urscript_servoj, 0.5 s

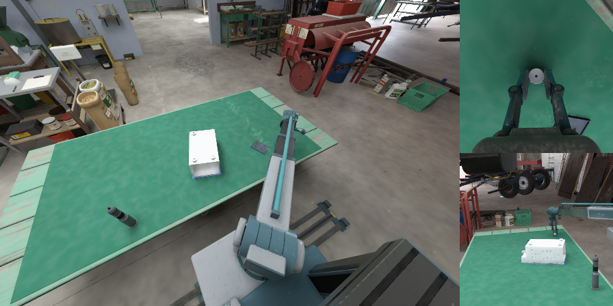R joints 49 86 131 129 -12 -86 92, 490 -567 34, -16 -13 -98, -64 77 0, 25. Torso joints 580. Base. Head -28 50. Camera 23 133 806, 57 -31 -76, -47 -88 0
servoj([0.8481, 1.4965, 0.131, 0.129, -0.2033, -1.5039, 1.6118])
rq_move(189)
set_torso([0.580])
set_base([0.000, 0.000, 0.0000])
set_head([-0.4925, 0.8647])

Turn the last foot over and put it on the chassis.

servoj([0.9865, 1.5022, 0.133, 0.132, 0.2079, -1.5299, 1.4491])
rq_move(205)
